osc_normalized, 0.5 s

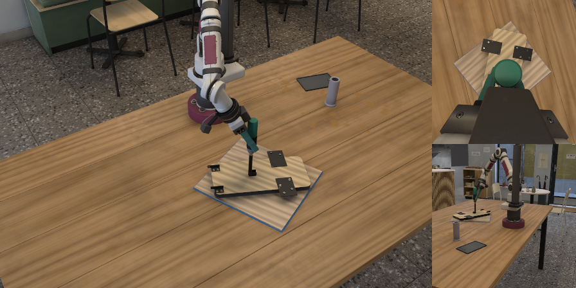R 386 -97 160, 17 46 -87, 94 -35 0, 30. Camera 1183 -754 1045, -63 42 -65, 55 83 0

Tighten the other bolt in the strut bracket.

[0.000, 0.000, 0.000, 0.000, 0.000, 0.000, 1.00]
